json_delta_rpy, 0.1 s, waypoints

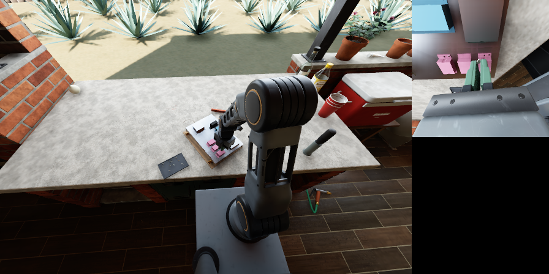R 400 45 81, -3 3 -100, -75 -66 0, 6. Base. Head -4 54. Camera 13 161 716, 59 -4 -81, -7 -100 0

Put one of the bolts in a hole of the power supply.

{"arm": {"position": {"x": 7.3, "y": -16.9, "z": -6.1}, "rotation": {"roll": -3.0, "pitch": -2.5, "yaw": -7.9}, "grip": 0.00}, "base": {"forward": 0.1, "left": 0.0, "turn_left": 0.0}, "head": {"pan": -0.1, "tilt": 0.0}}
